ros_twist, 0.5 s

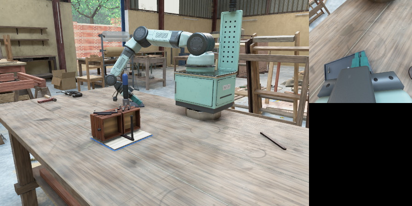R 134 -381 27, -54 55 -64, 71 70 0, 6. Camera 1030 668 389, -68 -69 -26, -71 70 -1

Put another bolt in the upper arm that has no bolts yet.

twist: {linear: {x: -0.004, y: 0.125, z: 0.097}, angular: {x: -0.11, y: -0.10, z: -0.13}}
gripper: {position: 0.005}
